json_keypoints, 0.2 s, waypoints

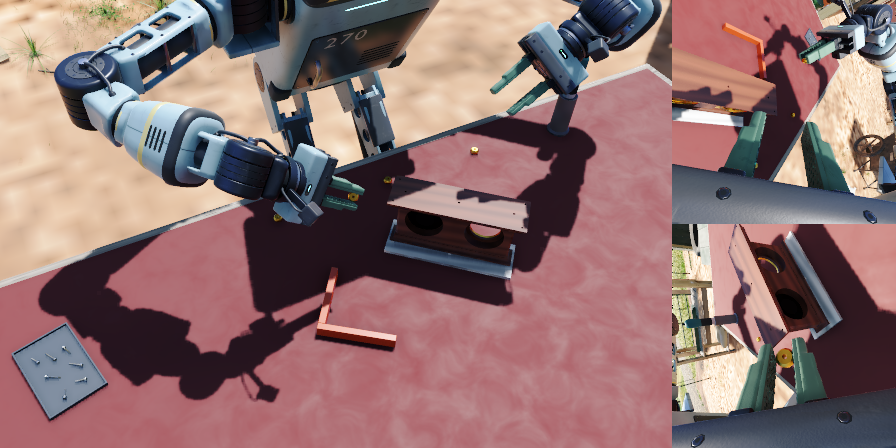R 502 -238 951, 5 81 -59, 30 -57 -76, 17. L 492 49 1043, 5 -87 -49, -68 -39 62, 34. Base. Camera 1165 -598 1727, -60 30 -74, 44 90 0
{"right": {"points": [496.3, -334.9, 1022.0, 496.3, -227.5, 965.5, 507.2, -248.6, 937.4]}, "left": {"points": [486.1, 153.1, 1102.7, 473.2, 38.4, 1060.2, 510.0, 59.6, 1026.4]}, "base": [0.0, 0.0, 0.000]}

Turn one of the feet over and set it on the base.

{"right": {"points": [503.1, -290.0, 1033.9, 507.8, -185.8, 973.9, 510.8, -197.4, 957.4]}, "left": {"points": [486.1, 153.7, 1102.5, 473.3, 38.9, 1060.0, 510.1, 60.2, 1026.2]}}
